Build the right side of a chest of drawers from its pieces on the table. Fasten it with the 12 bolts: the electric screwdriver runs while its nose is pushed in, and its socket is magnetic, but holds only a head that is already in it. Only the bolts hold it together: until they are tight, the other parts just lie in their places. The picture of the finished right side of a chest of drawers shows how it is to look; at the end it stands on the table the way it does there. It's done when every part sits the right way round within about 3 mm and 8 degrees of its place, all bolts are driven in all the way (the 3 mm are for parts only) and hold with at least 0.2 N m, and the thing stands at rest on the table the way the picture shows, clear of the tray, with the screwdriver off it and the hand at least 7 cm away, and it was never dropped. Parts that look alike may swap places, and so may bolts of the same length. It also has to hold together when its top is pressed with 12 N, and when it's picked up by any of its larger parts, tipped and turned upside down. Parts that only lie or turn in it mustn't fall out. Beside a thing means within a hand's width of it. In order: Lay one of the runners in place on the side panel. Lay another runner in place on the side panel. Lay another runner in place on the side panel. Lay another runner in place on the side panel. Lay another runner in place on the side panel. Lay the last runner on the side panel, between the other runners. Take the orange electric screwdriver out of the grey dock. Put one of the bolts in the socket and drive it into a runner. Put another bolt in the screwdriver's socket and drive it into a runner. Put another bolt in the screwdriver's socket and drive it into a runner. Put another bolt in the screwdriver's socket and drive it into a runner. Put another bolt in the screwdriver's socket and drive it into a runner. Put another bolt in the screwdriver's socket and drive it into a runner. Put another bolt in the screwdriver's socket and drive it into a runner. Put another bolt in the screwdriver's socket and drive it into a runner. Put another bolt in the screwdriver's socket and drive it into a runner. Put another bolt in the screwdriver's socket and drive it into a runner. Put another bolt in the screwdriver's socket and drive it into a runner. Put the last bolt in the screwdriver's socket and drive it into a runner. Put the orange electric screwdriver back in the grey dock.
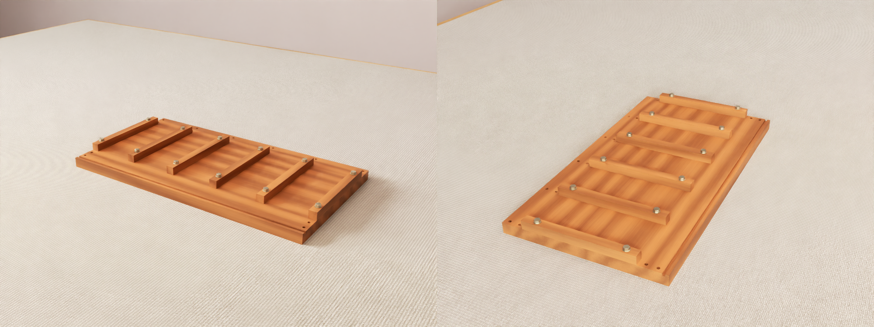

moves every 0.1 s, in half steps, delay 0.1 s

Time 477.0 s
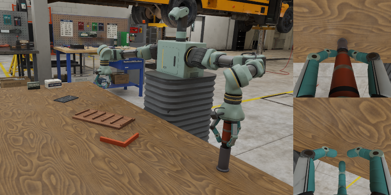C515 R432601657500600500445500584029t500477633i519511633m481511633e437554726 L574599455499600500411499545032t500525644i520489644m479488644e614535513

Lt500507503i509495503m492496503
Lt500503501i504498502m496498502
Lt500500499i500500501m499500500
Li499501500m502501500
Lm502501499
Lt500499500
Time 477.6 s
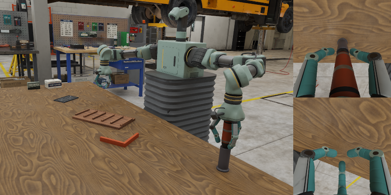C515 R432601657500600500445500584029t500477633i519511633m481511633e437554726 L574599455499600500411499545045t500530646i527485647m474485647e614535513

hold
Lt500495501i494503500m505503500
Lt500491500i492505499m508504500
Lt500490497i486508494m513508495
Lt500479489i473516483m527515484
Lt500469481i464521471m537522470
Lt500469481i464520471m537522470
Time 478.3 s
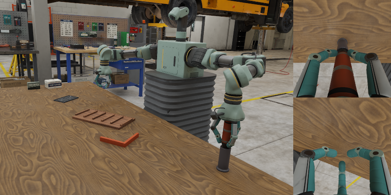C515 R432601657500600500445500584029t500477633i519511633m481511633e437554726 L574599455499600500411499545030t500524646i519490645m480488646e614535513

Li465520472
Lt500470482
Lm535522471
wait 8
Lm535523470
hold
hold
hold
hold
hold
hold
L500492504
L500484504
L500474502m535523470
L502458502
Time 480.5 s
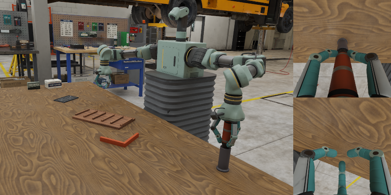C515 R432601657500600500445500584029t500477633i519511633m481511633e437554726 L574599455499600500411499545027t500523645i518490645m481489645e614535513

L502438502
L502418504m535524470
L500400504
L500388504i465519473
L500384504
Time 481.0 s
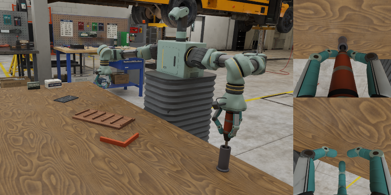C515 R432601657500600500445500584029t500477633i519511633m481511633e437554726 L574588455499600500411499545027t500523645i518490645m481489645e614533513

L500394504
L499410506
L500436504
L500460504m535524470
hold
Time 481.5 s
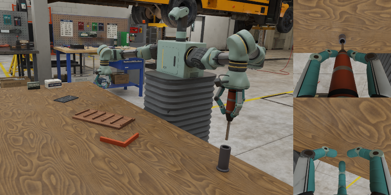C515 R432601657500600500445500584029t500477633i519511633m481511633e437554726 L574570455499600500411499545027t500523645i518490645m481489645e611527513

L500488504
hold
hold
hold
hold
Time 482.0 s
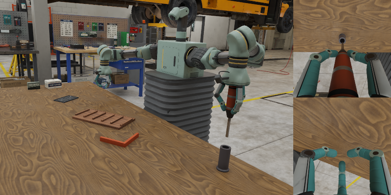C515 R432601657500600500445500584029t500477633i519511633m481511633e437554726 L574568455499600500411499545027t500523645i518490645m481489645e611526513

hold
hold
hold
hold
L502494504
hold
hold
hold
hold
hold
hold
Li466520473
hold
hold
hold
hold
hold
Lm535525469
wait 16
Li466519474
hold
hold
hold
hold
hold
hold
hold
hold
hold
Li467520474
hold
hold
hold
hold
hold
Li467519474m535524468
hold
hold
hold
hold
hold
hold
Lt499470482m535525468
Lt499470482
Lt499470482
Lt499470482
Lt499470482 B500498500
Lt499470482 B500491500
Lt499470482 B501480500
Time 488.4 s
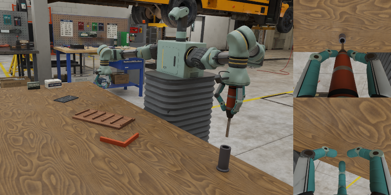C515 R432601657500600500445500584029t500477633i519511633m481511633e437554726 L574568455499600500411499545027t500523645i518490645m481490645e611526513

Lt499470482 B502467500
Lt499470482 B503455500
Lt499470482 B503444500
Lt499470482 B503437500
Lt499470482i467519475 B503432500
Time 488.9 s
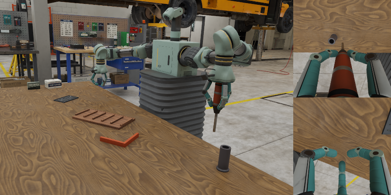C515 R421601671500600500445500584029t500477633i519511633m481511633e427554741 L563568469499600500411499545027t500523645i518490645m481490645e600526527

Lt499470482 B504430500
Lt499470482 B504430500
Lt499470482 B504433500
Lt499470482 B503438500
Lt499470482 B503446500
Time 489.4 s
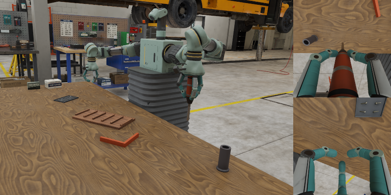C515 R403601696500600500445500584029t500477633i519511633m481511633e406554768 L545568495499600500411499545027t500523645i518490645m481490645e580526555

Lt499470482 B502455499
Lt499470482 B501466499
Lt499470482 B501478500
Lt499470482
Lt499470482i468520475
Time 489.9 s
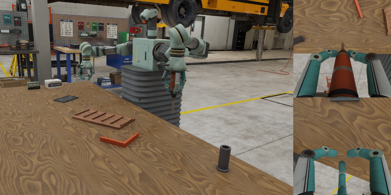C515 R388601717500600500445501584029t500477633i519511633m481511633e394554785 L530567515500600500411500545027t500523645i518490645m481490645e568526572

Lt499470482
Lt499470482
Lt499470482
Lt499470482m536524467
Lt499470482i468519475
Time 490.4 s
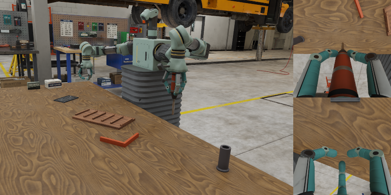C515 R388601716500600500445500584029t500477633i519511633m481511633e394554786 L531568514499600500411499545027t500523645i518490645m481490645e567526572

Lt499470482
Lt499470482
Lt499470482
Lt499470482
Lt499470482
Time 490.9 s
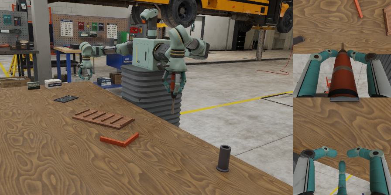C515 R388601716500600500445500584029t500477633i519511633m481511633e394554786 L530568514499600500411499545027t500523645i518490645m481490645e567526572

Lt499470482m536525467
Lt499470482
Lt499470482
Lt499470482
Lt499470482
Lt499470482
Lt499470482
Lt499470482
Lt499470482
Lt499470482
Lt499470482
Lt499470482
Lt499470482
Lt499470482i468519476
Lt499470482
Lt499470482
Lt499470482
Lt499470482
Lt499470482
Lt499470482
Lt499470482
Lt499470482
Lt499470482
Lt499470482m536525466
Lt499470482
Lt499470482
Lt499470482
Lt499470482
Lt499470482
Lt499470482
Lt499470482
Lt499470482
Lt499470482
Lt499470482
Lt499470482
Lt499470482i469519476
Lt499470482
Lt499470482
Lt499470482
Lt499470482
Lt499470482
Lt499470482
Lt499470482
Lt499470482
Lt499470482
Lt499470482
Lt499470482
Lt499470482
Lt499470482
Lt499470482
Lt499470482
Lt499470482
Lt499470482
Lt499470482
Lt499470482
Lt499470482
Lt499470482m536525465
Lt499470482i469519477
Lt499470482
Lt499470482
Lt499470482
Lt499470482
Lt499470482
Lt499470482
Lt499470482
Lt499470482
Lt499470482
Lt499470482
Lt499470482
Lt499470482
Lt499470482
Lt499470482
Lt499470482
Lt499470482
Lt499470482
Lt499470482
Lt499470482
Lt499470482
Lt499470482
Lt499470482
Lt499470482
Lt499470482
Lt499470482
Lt499470482
Lt499470482
Lt499470482
Lt499470482
Lt499470482
Lt499470482
Lt499470482
Lt499470482
Lt499470482
Lt499470482
Lt499470482
Lt499470482i470518477
Lt499470482
Lt499470482
Lt499470482
Lt499470482
Lt499470482
Lt499470482
Lt499470482
Lt499470482
Lt499470482
Lt499470482i470518478
Lt499470482
Lt499470482
Lt499470482
Lt499470482
Lt499470482
Lt499470482
Lt499470482
Lt499470482
Lt499470482
Lt499470482
Lt499470482
Lt499470482
Rt500506500i496497500m504498500 Lt499470482
R500498500500498500500 L499494506t499470482
R498500496500494500500t500506500i496497500m504498500 L495494514t499470482
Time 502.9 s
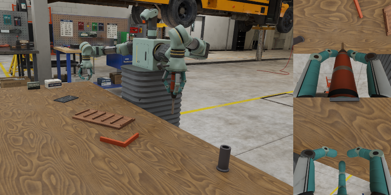C515 R388601716500600500445500584027t500479633i519511633m481511633e394554786 L530568514499600500411499545027t500523645i518490645m481490645e567526572

R491502483500484500500t500500499i499500500m501500500 L481496530t499470482
R481508466500470500500t500502498i496498498m504498498 L467498551t499470482
R467516441500450500500t500505497i492496495m508495495 L449500578t499470482
R457522418500432500500t500508496i489494493m511493493 L435504597t499470482
R449526399498418500500 L424504610t499470482
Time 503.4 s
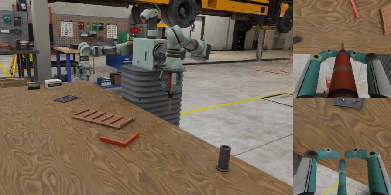C515 R386602712500600500435500576013t500485631i512507631m487508631e392554781 L526569520500600500411500545027t500523645i518490645m481490645e570528573

R443528389498410500500t500497503i504502504m496502504 L420506617t499470482
R442528385498406502500 L417504621t499470482
R440528382498404502500 L417504623t499470482
R440528382498404502500i503502502e487496370 L417504623t499470482m537525464
R440528384500406502500 L415506623t499470482
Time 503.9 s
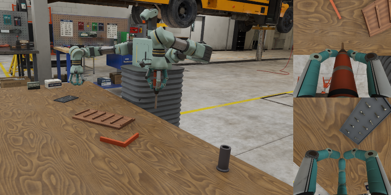C515 R375608690501600500404501527012t500485632i512506632m488507632e386553760 L511571541500600500411500545027t500523645i518490645m481490645e571530573

R443530391500412502500 L415506623t499470482
R450532405498420502500 L415506623t499470482
R462532426498438502500 L415506625t499470482
R474526452498456502500 L415506625t499470482e421468483
R486518473 L413508627t499470482
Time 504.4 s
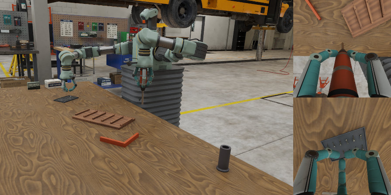C515 R364614670501600501405501470014t500485633i513507633m487507632e386552736 L494573564500600499411500545027t500523645i518490645m481490645e563527571

R495512490500488502500 L413508625t499470482
L415506623t499470482
L420504615t499470482
L431502598t499470482
R502498502 L445502578t499470482
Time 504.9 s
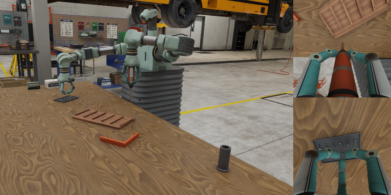C515 R362617666500600501408500460014t500485633i513507633m487507632e387553732 L478575588500600499411500545027t500523645i518490645m481490645e545521568

L465498551t499470482
L481496530t499470482
Lt499470482
L497496506t499470482
Lt499470482m536526464
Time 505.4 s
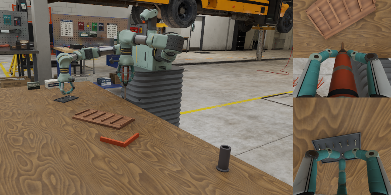C515 R362617666500600501408500460014t500485633i513507633m487507632e387553732 L470576598500600500411500545027t500523645i518491645m481490645e534519568

Lt499470482
Lt499470482
Lt499470483m537525464
Lt499470483
Lt499470483
Lt499470482
Lt499470482
Lt499470482
Lt499470482
Lt499470482
Lt499470482
Lt499470483
Lt499470483
Lt499470482
Lt499470482
Lt499470482
Lt499470483
Lt499470483
Lt499470482
Lt499470482
Lt499470482
Lt499470483
Lt499470483
Lt499470483
Lt499470482
Lt499470482
Lt499470483
Lt499470483
Lt499470483
Lt499470483
Lt499470483
Lt499470483
Lt499470483
Lt499470483
Lt499470483
Lt499470483
Lt499470483
Lt499470483
Lt499470483
Lt498470483
Lt498470483
Lt498470483
Lt498470483
Lt498470483
Lt498470483
Lt498470483
Lt498470483
Lt498470483
Lt498470483
Lt498470483
Lt498470483
Lt498470483
Lt498470483
Lt498470483
Lt498470483
Lt498470483
Lt498470483
Lt498470483
Lt498470483
Lt498470483
Lt498470483
Lt498470483
Lt498470483
Lt498470483
Lt498470483
Lt498470483
Lt498470483
Lt498470483
Lt498470483
Lt498470483
Lt498470483
Lt498470483
Lt498470483
Lt498470483
Lt498470483
Lt498470483
Lt498470483
Lt498470483
Lt498470483
Lt498470483
Lt498470483
R502498502 Lt498470483
R502504502 Lt498470483
R504514502498498500500 Lt498470483
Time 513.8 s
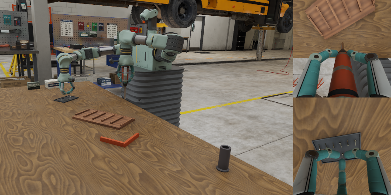C515 R362617666500600501408500460014t500485633i513507633m487507632e387553732 L470576598499600500411499545027t500523645i518491645m481490645e534519568

R506532501498496500500 Lt498470483
R506542501498494500500 Lt498470483
R506544501 Lt498470483
R506538503 Lt498470483
R504528502 Lt498470483
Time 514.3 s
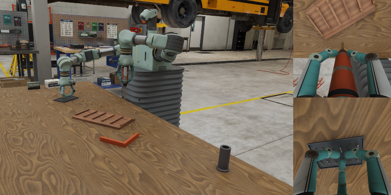C515 R363624666500600500409500458014t500485633i513507633m487507632e387556732 L470576598499600500411499545027t500523645i518491645m481490645e534519568

R504522502 Lt498470483
R502516502500500500500 Lt498470483
R502510502 Lt498470483
Lt498470483
R500504502 Lt498470483
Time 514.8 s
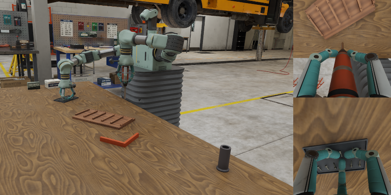C515 R363628665500600500409500457013t500485632i513507632m487507632e388559731 L470576598499600500411499545027t500523645i518491645m481490645e534519568

Lt498470483
Rt500501500i499500500m501500500 Lt498470483
Rt500503499i496498498m504498498 Lt498470483
R502504504t500505497i494497496m507497496 Lt498470483
Rt500505498i493497496m507497496 Lt498470483
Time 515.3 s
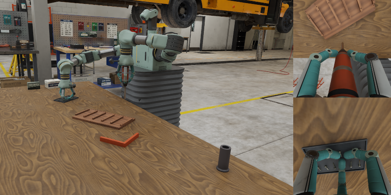C515 R363628665500600500410500457011t500486632i512506632m488506632e388559731 L470576598499600500411499545027t500523645i518491645m481490645e533519568

Lt498470483
Rt500502500i497498499m503498499 Lt498470483
Rt500502500i496498499 Lt498470483
Lt498470483
Rt500503499i496497498m503498499 Lt498470483
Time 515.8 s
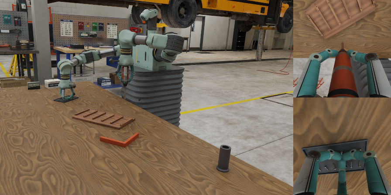C515 R363628665500600500410500457001t500491630i507504630m493504629e388559731 L470576598499600500411499545027t500523645i518491645m481490645e534519568

Rt500502500i498499499m502499500 Lt498470483
Rt500501500m501500500 Lt498470483
Ri498499499 Lt498470483
Rt500501500 Lt498470483
Rm502499500 Lt498470483
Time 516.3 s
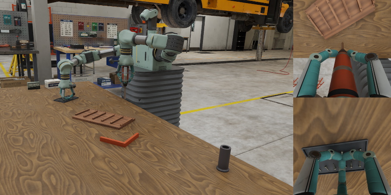C515 R363628665500600500410500457000t500491630i507504630m493504630e388559731 L470576598499600500411499545027t500523645i518491645m481490645e534519568

Lt498470483
Lt498470483
Lt498470483
Ri497499499 Lt498470483
Lt498470483
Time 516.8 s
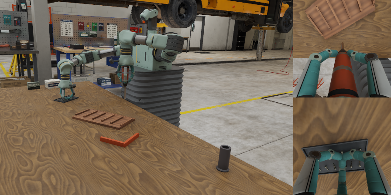C515 R363628665500600500410500457000t500491631i507504631m494504630e388559731 L470576598499600500411499545027t500523645i518491645m481490645e534519568

Rt500502500 Lt498470483
Rm502499499 Lt498470483
Lt498470483
Ri497498498 Lt498470483
Lt498470483m537525465
Lt498470483
Lt498470483
Lt498470483
Lt498470483
Lt498470483
Ri496498498 Lt498470483
Lt498470483
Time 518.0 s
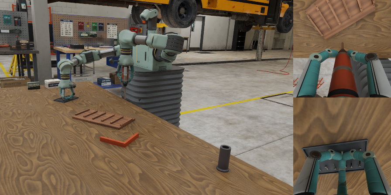C515 R363628665500600500410500457000t500492631i507504631m494504631e388559731 L470576598499600500411499545027t500523645i518491645m481490645e534519568

Lt498470483
Lt498470483
Lt498470483
Lt498470483
Lt498470483
Lt498470483
R500502504 L497496506t498470483
R500500504 L495496510502500502500t498470483
R500490504 L479498528508500505500t498470483
R502478504 L462500549515500509500t498470483
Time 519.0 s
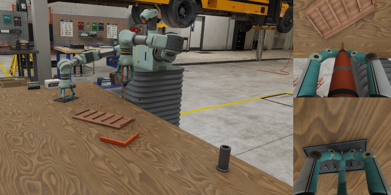C515 R363628665500600500410500457000t500492631i507504631m494504631e388559731 L470576598499600501411499545027t500523645i518491645m481490645e533520568

R510458505496502498500i497498498 L437504573523500514500t498470483
R523442508491506493500t500502499 L422508590528500519500t498470483
R551444514479514484500e493502558 L413510601532500523500t498470483e430534502
R578456521468520475500 L410510607534500523500t498470483
R608474525459528466500 L408510608536500525500t498470483
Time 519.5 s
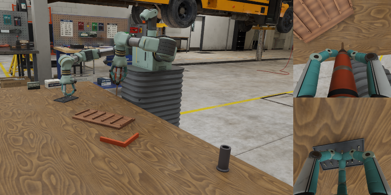C515 R367620666504600494408501461000t500492632i507504632m494504631e387556735 L456578613489598517412483543027t500523645i518491645m481490645e524524567

R626486529453532460500 L408512608536500523500t498470483
R636494532450534453500 L406512608536500525500t498470483i470518477
R638498532450532449500e551606627 L406514606536500523500t498470483
R628498529454530450500 L407514604536500525500t498470483
R614498526462526455500 L407516602534500523500t498470483
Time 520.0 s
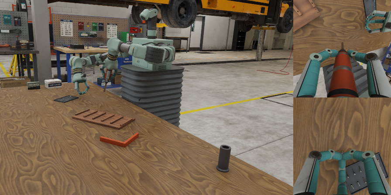C515 R392618670526588461404518478000t500492632i507504632m494504631e391570759 L438581635475589539416460537027t500523645i518491645m481490645e510533569

R583498519471518465500 L418522593528500521500t498470483
R553498513482512478500 L431528582523498516500t498470483
R528498506 L448536566515498511500t498470483
L461540551t498470483
R506498501498500498500 L475536536504500504500t498470483
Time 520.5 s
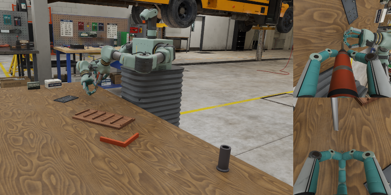C515 R406618673536575445407533484000t500492632i507504632m494504631e399582773 L422586652465578553421446528027t500523645i518491645m481490645e496546574

L486528525t498470483
L493516515t498470483
Lt498470483
Lt498470483
Lt498470483
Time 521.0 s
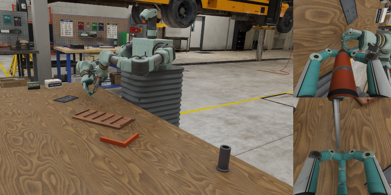C515 R406618673537574444407534484000t500492632i507504632m494504631e400583774 L419591656465577554422444528027t500523645i518491645m481490645e492551577

L502496500t498470483
Lt498470483
Lt498470483
Lt498470483
Lt498470483
Lt498470483
Lt498470483
Lt498470483
Lt498470483
Lt498470483
Lt498470483
Lt498470483
Lt498470483
Lt498470483
Lt498470483
Lt498470483
Lt498470483
Lt498470483
Lt498470483
Lt498470483
Lt498470483i469518477
Lt498470483
Lt498471483
Lt498471483
Lt498470483
Lt498470484
Lt498471483
Lt498470483
Lt498470483m536524465
Lt498470483
Lt498471483
Lt498471483
Lt498471483
Lt498470483
Lt498470483
Lt498471483
Lt498471483
Lt498471483
Lt498471484
Lt498471483
Lt498471483
Lt498471483
Lt498471483
Lt498471483
Lt498471483
Lt498471483
Lt498471483
Lt498471483i469518476
Lt498471483
Lt498471483
L502496500t498471483
L500498500t498471483
L498500500t498471483
L494502499t498471483
L492504499t498471483
L492504499t498471483
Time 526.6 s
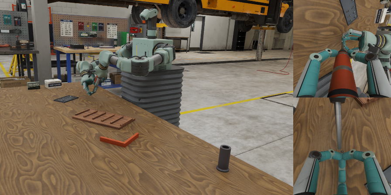C515 R406618673537574444407534484000t500492632i507504632m494504631e400583774 L419592656464577553422444528027t500523645i518491645m481490645e491552577

Lt498471483
R502496502 L498500500t498471483
Lt498471483
L502498500t498471483
R504496500 Lt498471483
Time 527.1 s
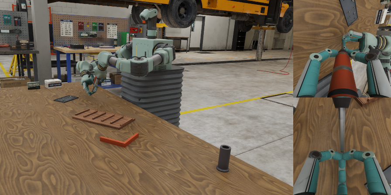C515 R406618673537574444407534484000t500492632i507504632m494504631e400583774 L417593656464577554422444528027t500523645i518491645m481490645e491552578

Lt498471483
Lt498471483
Lt498471483
Lt498471483
Lt498471483
Lt498471483
Lt498471483
Lt498471483
Lt498471483
Lt498471483
Lt498471483
Lt498471483
Lt498471483
Lt498471483
Lt498471483
Lt498471483
Lt498471483
Lt498471483
Lt498471483
Lt498471483
Lt498471483
Lt498471483
Lt498471483
Lt498471483
Lt498471483
Lt498471483
Lt498471483
L504496500t498471483
Lt498471483
L504494500t498471483
L504494500t498471483
Lt498471483
Lt498471483
Lt498471483
Lt498471483
Lt498471483
Lt498471483
Lt498471483
Lt498471483
Lt498471483
Lt498471483
Lt498471483
Lt498471483
Lt498471483
Lt498471483
Lt498471483
Lt498471483
Lt498471483
Lt498471483
Lt498471483
Lt498471483
Lt498471483
Lt498471483
Lt498471483
Lt498471483
Lt498471483
Lt498471483
Lt498471483
Lt498471483
L502500502t498471483
L502504504t498471483
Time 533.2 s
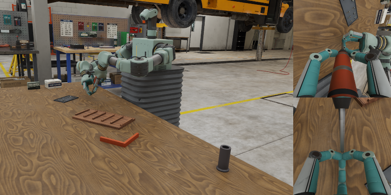C515 R406618673537574444407534484000t500492632i507504632m494504631e400583774 L417593656464577553422444528027t500523645i518491645m481490645e491552578

L499504506t498471483
Lt498471483
Rt500503499m503498498 Lt498471483m537524465
Rt500503498i496497497m504498497 Lt498471483
Rt500504498i495497497m505497497 L502498502495508506500t498471483i468518475
